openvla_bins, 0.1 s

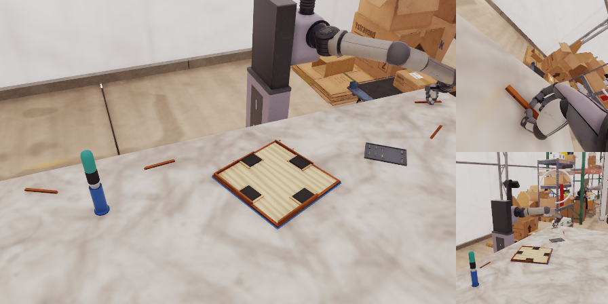R 890 -218 1765, 0 78 62, 8 -62 78, 0, tips 15 31 90, 15 49 91, 6 38 53, -8 36 47. Base. Camera 914, 0 -79 -61

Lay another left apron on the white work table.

128 128 128 128 128 128 1 128 126 129 128 130 129 128 128 128 128 128 128 128 128 128
